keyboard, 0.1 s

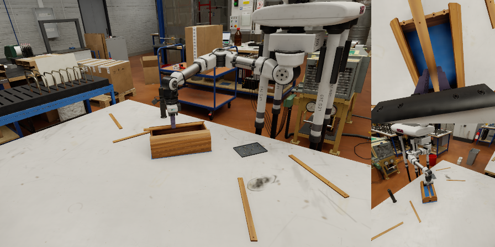R -93 522 1104, 0 100 0, -16 0 99, 21. Base. Camera 661, -2 42 90, 100 5 0

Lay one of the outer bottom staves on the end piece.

> d5 f4 w1 x3
